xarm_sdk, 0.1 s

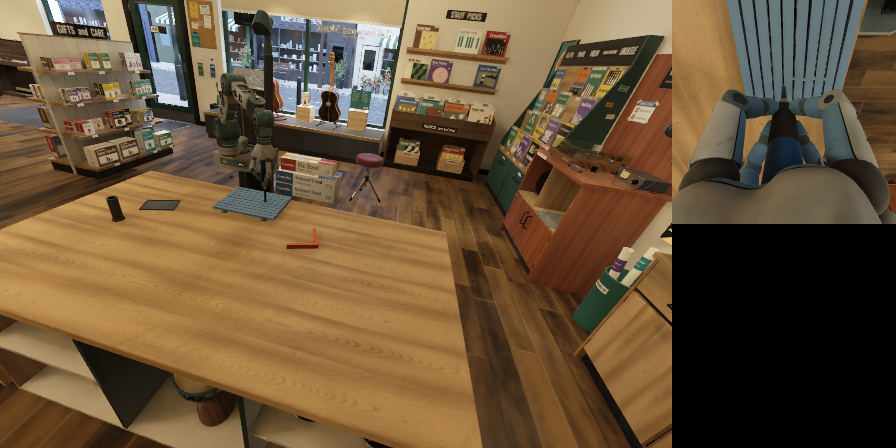R 448 381 180, -1 -2 -100, -72 70 0, 25, tips 0 -23 156, 23 0 155, 0 22 156, -21 0 156. Base. Camera 1581 959 695, -84 -16 -51, -24 96 10
arm.set_servo_cartesian([448.5, 380.9, 179.6, -179.9, -1.1, -134.1])
arm.set_gripper_position(134)
arm.move_thumb(0.0, -22.6, 155.7)
arm.move_index(22.5, 0.0, 155.2)
arm.move_middle(0.0, 21.6, 156.2)
arm.move_ring(-21.5, 0.0, 156.0)
base.move(0.0, 0.0, 0.0)

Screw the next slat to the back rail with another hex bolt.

arm.set_servo_cartesian([442.5, 354.1, 188.4, -180.0, -1.2, -134.1])
arm.set_gripper_position(56)
arm.move_thumb(-1.0, -6.5, 147.7)
arm.move_index(-4.4, -3.0, 138.3)
arm.move_middle(-5.0, -2.4, 142.2)
arm.move_ring(5.6, -3.0, 139.1)
